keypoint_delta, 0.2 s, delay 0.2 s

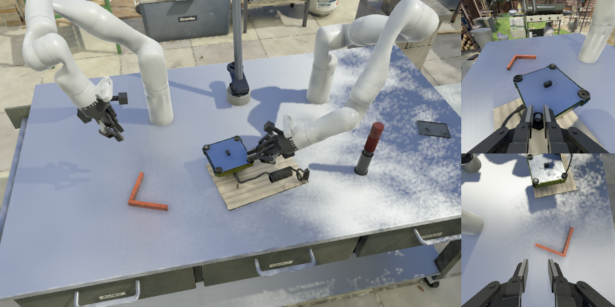R -342 823 838, 34 94 7, 20 1 -98, 31. L 79 935 846, -84 54 5, 7 2 100, 16. Camera 1064, 0 74 67, 100 0 0

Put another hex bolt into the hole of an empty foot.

L518452511511517497514517488
